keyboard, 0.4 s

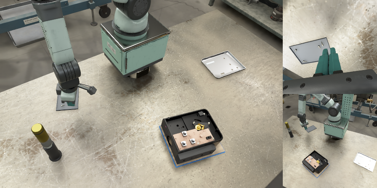R -237 750 507, -13 99 9, 4 10 -99, 6. Camera 829, 6 80 60, 100 -8 0

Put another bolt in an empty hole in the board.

> a48 f11 w31 k4 q9 l6 z2
